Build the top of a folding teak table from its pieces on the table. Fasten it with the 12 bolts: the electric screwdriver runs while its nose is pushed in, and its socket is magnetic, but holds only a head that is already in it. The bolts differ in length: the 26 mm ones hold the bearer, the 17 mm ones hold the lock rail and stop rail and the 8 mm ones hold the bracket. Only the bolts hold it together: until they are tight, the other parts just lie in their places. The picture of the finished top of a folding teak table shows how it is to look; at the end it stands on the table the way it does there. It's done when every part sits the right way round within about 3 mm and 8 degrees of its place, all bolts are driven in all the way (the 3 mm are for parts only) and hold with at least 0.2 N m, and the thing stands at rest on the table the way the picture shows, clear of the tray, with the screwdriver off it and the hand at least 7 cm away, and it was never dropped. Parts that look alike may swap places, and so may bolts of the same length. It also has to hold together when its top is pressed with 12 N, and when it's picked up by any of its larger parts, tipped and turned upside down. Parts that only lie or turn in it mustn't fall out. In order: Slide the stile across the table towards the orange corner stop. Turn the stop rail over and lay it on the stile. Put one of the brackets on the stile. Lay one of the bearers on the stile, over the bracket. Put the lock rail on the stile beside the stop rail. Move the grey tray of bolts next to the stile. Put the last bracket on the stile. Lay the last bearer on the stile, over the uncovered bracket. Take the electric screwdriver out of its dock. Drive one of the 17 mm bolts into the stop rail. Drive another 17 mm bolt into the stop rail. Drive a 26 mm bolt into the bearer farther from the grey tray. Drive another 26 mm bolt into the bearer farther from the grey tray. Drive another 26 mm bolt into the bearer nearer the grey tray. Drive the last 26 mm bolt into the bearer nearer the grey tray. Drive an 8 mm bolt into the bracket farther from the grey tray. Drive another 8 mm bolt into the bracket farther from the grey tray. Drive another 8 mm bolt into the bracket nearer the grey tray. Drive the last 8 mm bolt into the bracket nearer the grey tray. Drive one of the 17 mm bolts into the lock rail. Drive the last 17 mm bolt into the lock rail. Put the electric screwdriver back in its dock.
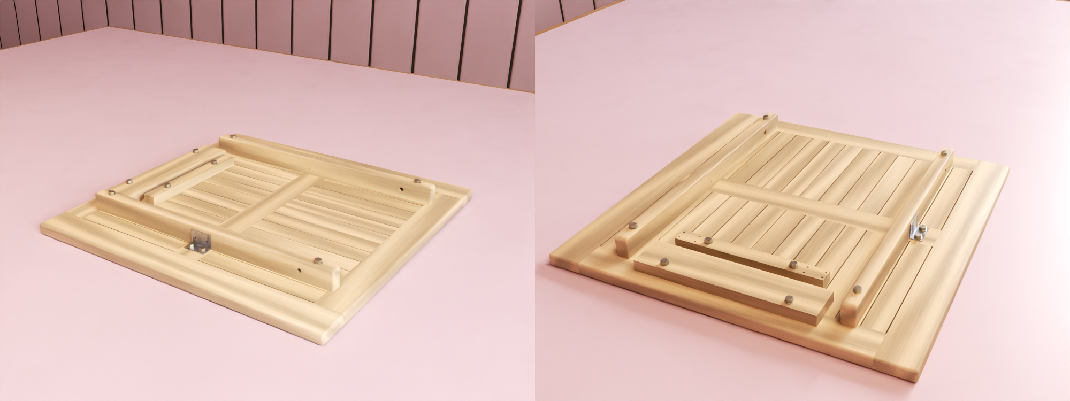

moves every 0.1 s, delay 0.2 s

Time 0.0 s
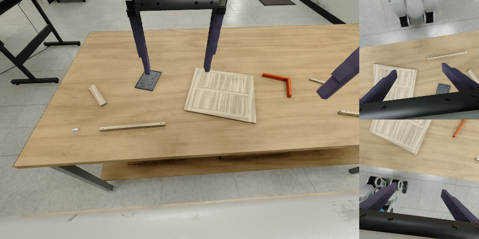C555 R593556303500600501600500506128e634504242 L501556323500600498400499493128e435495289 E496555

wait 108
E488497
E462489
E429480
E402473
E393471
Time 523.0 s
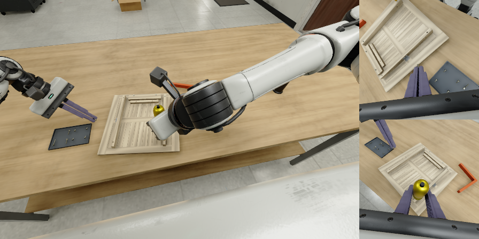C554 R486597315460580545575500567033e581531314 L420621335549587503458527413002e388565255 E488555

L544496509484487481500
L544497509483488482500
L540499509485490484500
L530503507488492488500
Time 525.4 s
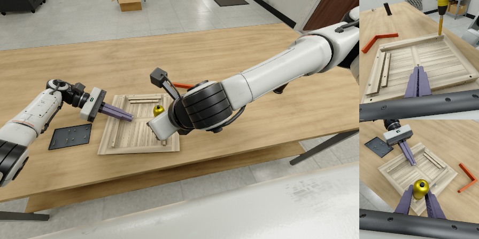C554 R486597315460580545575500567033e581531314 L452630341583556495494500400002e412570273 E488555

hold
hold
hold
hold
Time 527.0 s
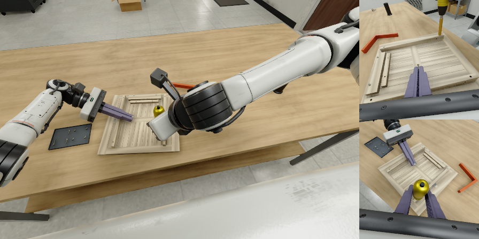C554 R486598315460580545575500567033e581531314 L452630341583556495494500400002e412570273 E488555

hold
hold
hold
hold
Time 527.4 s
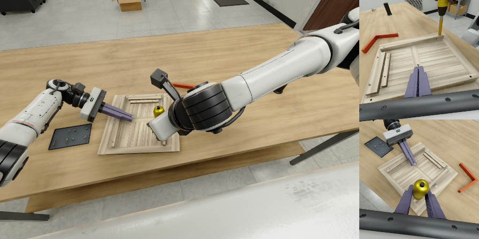C554 R486598315460580545575500567033e581532314 L452630341583556495494500400002e412570273 E488555

hold
R500504500
R500505500
hold
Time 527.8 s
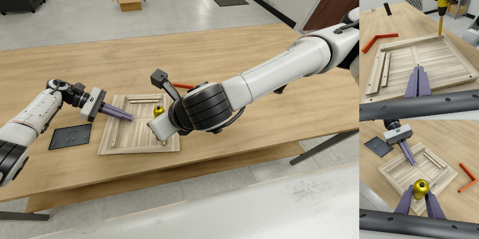C554 R486598315460580545575500567033e581532314 L452630341583556495494500400002e412570273 E488555

hold
hold
hold
hold
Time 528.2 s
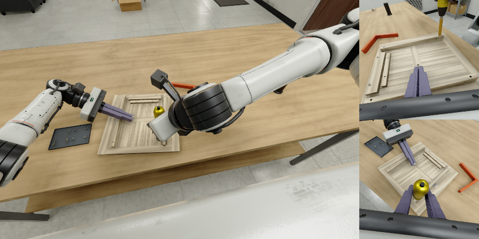C554 R486598315460580545575500567033e581532314 L452630341583556495494500400002e412570273 E488555

hold
R500504500
hold
R500505500
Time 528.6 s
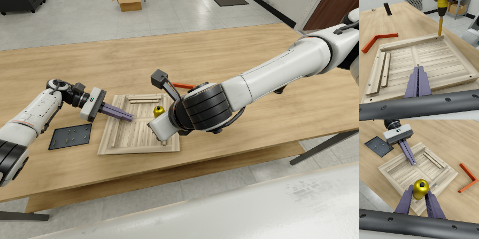C554 R486598315459580545574500567033e582532314 L452630341583556495494500400002e412570273 E488555

hold
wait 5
Re503520499
Le504499502
hold
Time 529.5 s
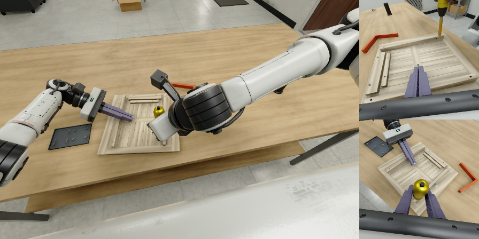C554 R486599315460580545574500567033e581532314 L452630341583556495494500400002e412570273 E488555

hold
hold
hold
L499504500
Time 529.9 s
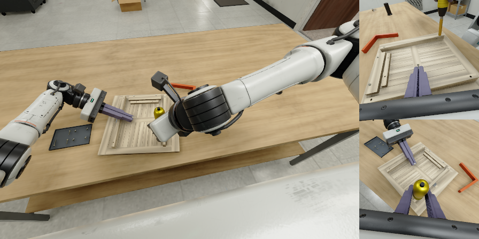C554 R486599315460580545575500567033e582537314 L452630341583556495494500400002e413571274 E488555

hold
hold
hold
hold
hold
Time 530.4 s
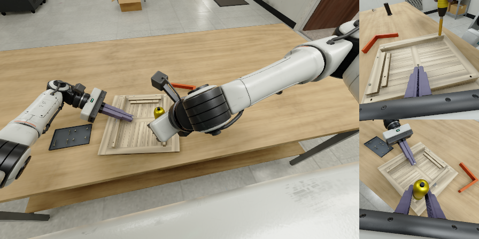C554 R486599315460580545575500567033e582537314 L452630341583556496494500400002e413571273 E488555

hold
hold
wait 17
R500501500
R500497500
